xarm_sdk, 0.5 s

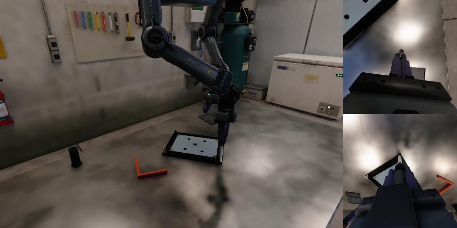R 359 -107 158, 0 0 -100, 22 -98 1, 32. L 37 144 105, -14 -40 -90, -95 32 0, 5. Base. Camera 814 -782 608, -70 58 -40, 64 77 -1
right.set_servo_cartesian([359.2, -106.8, 158.5, 179.7, -0.2, 12.8])
right.set_gripper_position(286)
left.set_servo_cartesian([36.8, 144.1, 104.7, 179.7, -25.2, -108.4])
left.set_gripper_position(42)
base.move(0.0, 0.0, 0.0)

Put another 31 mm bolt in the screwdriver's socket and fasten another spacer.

right.set_servo_cartesian([358.7, -107.6, 153.7, 179.8, -0.2, 12.7])
right.set_gripper_position(197)
left.set_servo_cartesian([22.4, 79.8, 95.8, 179.7, -42.7, -104.1])
left.set_gripper_position(0)
